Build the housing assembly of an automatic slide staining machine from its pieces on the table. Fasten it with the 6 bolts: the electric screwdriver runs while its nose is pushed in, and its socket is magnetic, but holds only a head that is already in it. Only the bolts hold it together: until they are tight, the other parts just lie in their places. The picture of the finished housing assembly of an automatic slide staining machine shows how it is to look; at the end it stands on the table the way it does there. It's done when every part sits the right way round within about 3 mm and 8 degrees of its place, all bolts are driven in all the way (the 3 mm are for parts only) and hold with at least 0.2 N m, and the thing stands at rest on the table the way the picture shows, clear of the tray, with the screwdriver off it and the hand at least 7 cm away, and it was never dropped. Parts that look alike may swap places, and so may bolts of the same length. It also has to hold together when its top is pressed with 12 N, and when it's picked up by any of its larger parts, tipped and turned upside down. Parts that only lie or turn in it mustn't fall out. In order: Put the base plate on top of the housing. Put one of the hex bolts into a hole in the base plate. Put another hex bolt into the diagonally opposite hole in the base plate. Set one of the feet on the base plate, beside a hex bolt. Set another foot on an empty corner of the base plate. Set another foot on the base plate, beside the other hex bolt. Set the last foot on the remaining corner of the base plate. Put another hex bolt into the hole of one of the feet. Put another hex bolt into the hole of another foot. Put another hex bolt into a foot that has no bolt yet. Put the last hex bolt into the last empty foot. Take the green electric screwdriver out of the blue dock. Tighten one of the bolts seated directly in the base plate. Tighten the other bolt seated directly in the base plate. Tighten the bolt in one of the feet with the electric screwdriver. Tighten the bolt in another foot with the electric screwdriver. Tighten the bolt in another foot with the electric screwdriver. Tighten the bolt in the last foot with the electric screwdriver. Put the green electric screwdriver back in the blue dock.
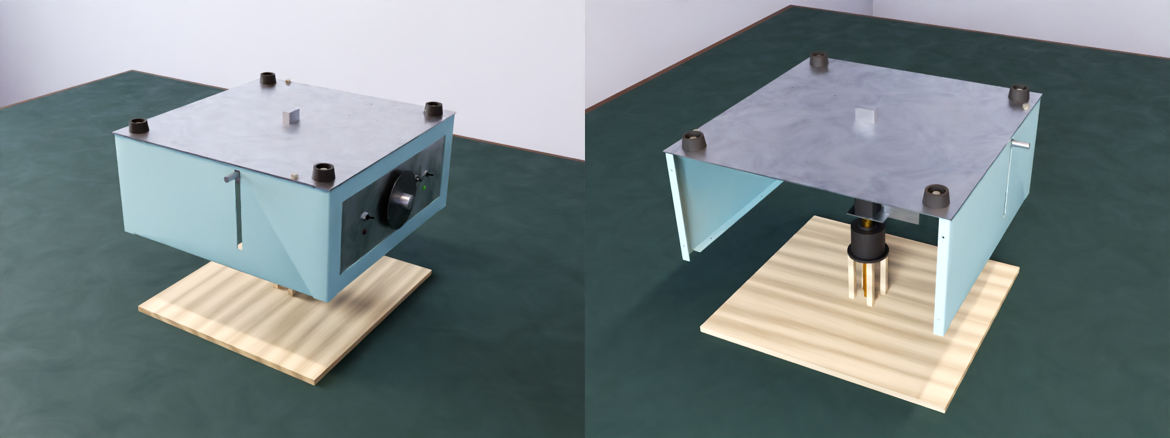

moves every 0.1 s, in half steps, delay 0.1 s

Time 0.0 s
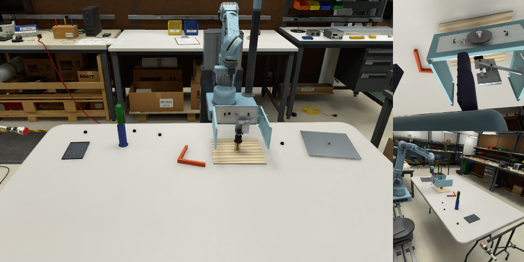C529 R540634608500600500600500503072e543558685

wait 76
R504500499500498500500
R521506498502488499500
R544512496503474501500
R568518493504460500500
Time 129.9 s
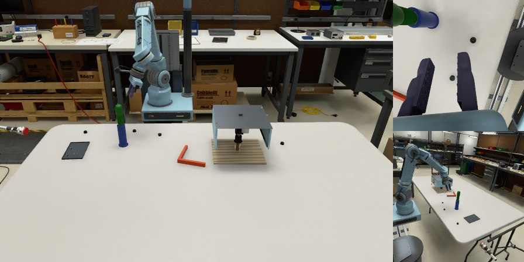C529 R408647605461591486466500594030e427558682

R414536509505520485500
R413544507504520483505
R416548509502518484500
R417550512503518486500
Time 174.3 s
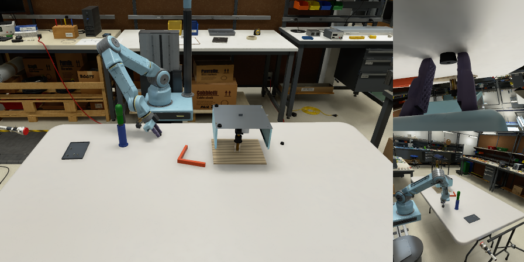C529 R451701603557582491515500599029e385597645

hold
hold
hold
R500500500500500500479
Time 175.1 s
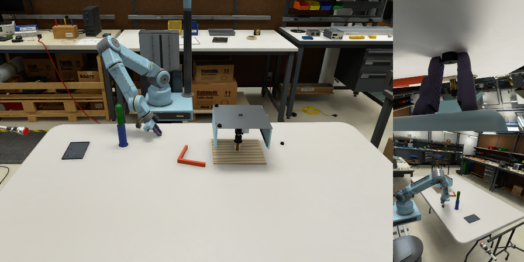C529 R451701603557582491515500599018e385596645

hold
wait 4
R500498500501500504500
R500492500502500512500
R501492502503500520500
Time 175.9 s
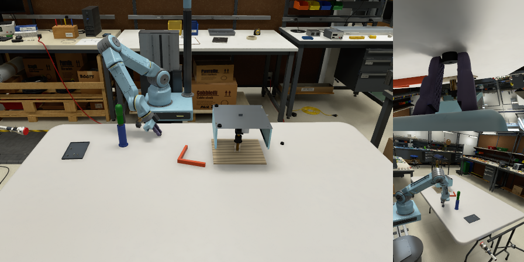C529 R451700603553584492515500599018e389593645

R501494502504500528500
R500498500506498532500
R500498500505498535500
R500498500505500536500
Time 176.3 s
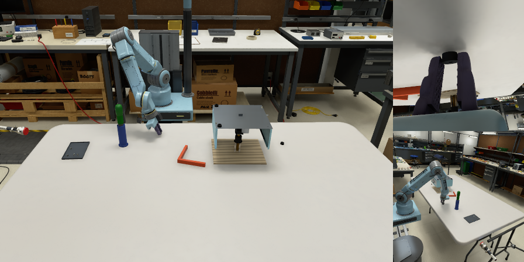C529 R451699603533594496514500599018e410582643

R502498499505500536500
R500500500505500535500
R500500500505500536500
R500498500505500536500
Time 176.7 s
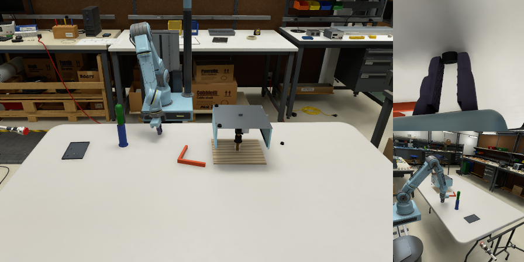C529 R451699603508600499515500599018e434577642

R502498499505500536500
R500500500505500536500
R500502500505500536500
R500500500505500536500
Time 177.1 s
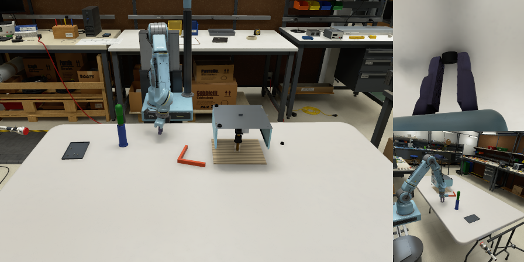C529 R451699603481598503515500599018e454578642

R498500501505500536500
R498500501505500536500
R500502500507498536500
R500500500507498536500
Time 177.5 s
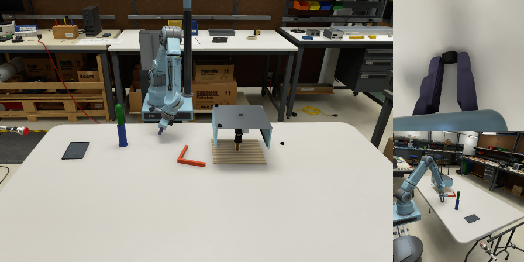C529 R451699603456590507515500599018e470583642

R500500500505500536500
R500500500505500535500e570540499
R500502500505500535500
R500502500505500535500
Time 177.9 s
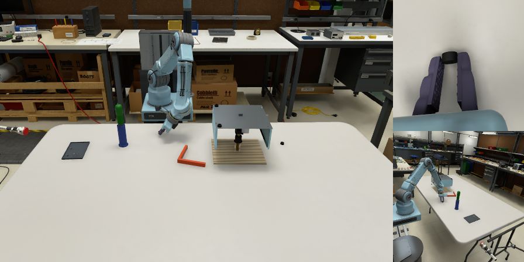C529 R451699603434574510515500599018e485591641

R500504500506500532500
R500506500506500526500
R498510501503498520500
R498508501501500515500
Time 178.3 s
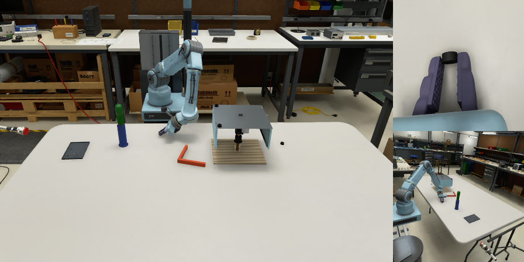C529 R450700603420559512515500599018e494600640

R500504500500500506500
R500500500500500500514
R501500502500500500506
hold
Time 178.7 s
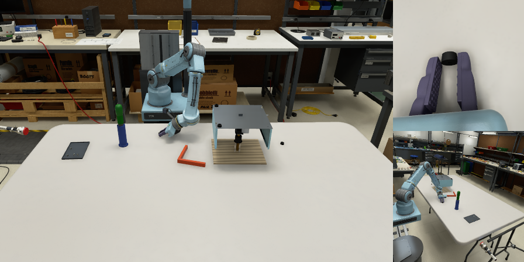C529 R450700603419557512515500599031e496602640

hold
hold
hold
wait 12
R500500500499500498500
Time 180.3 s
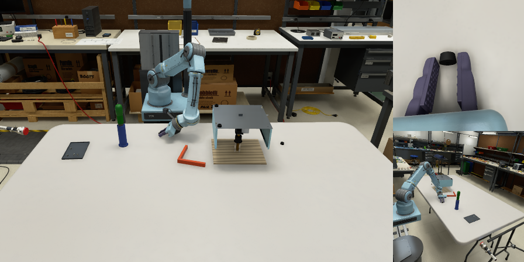C529 R451700603419557512515500599024e496602640

R499498498498500490500
R497494499497500482500
R498494501496500474500
R501498502497500469500
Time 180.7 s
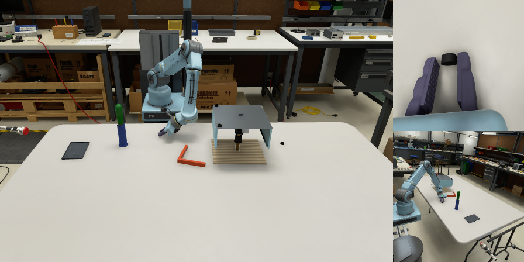C529 R450700603427567511515500599024e490596640

R498500501495500465500
R498500501495500464500
R497500499495500464500
R497500499495500464500
